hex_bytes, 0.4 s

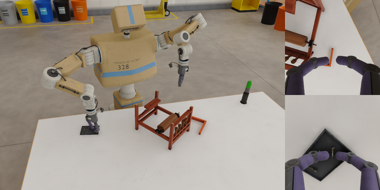R -302 1000 1065, 0 100 1, 67 0 -74, 12, tips 0 -15 130, 0 13 130. L 247 759 1232, 0 100 0, 32 0 95, 13, tips 0 15 131, 0 -14 130. Base. Camera 1006, 0 56 83, 100 -1 0

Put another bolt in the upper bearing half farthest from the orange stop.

7FD800821800800800E83800800800800800800800800800800800800E67800800800800800800800800800
